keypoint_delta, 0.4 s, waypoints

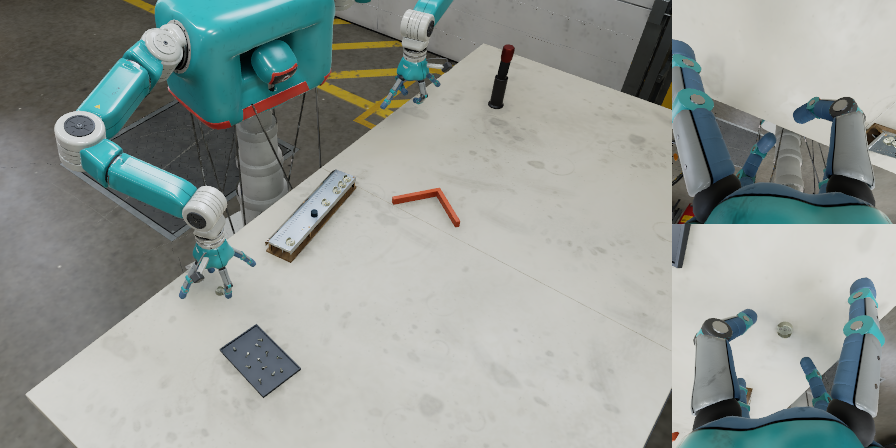R -254 1048 896, 0 100 1, -55 -1 84, 71, tips 0 -46 125, 84 0 118, 0 38 125, -83 0 118. L 207 951 1465, 0 100 0, 56 0 -83, 30, tips 0 22 111, 96 0 108, 0 -22 111, -93 0 112. Base. Camera 1091, 0 70 71, 100 0 0

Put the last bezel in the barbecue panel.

R498502500456500522543500480t500519494i491500504m500483494r506500503 L500500500497500504502500496t500500500i500500500m500500500r497500497 B500500500
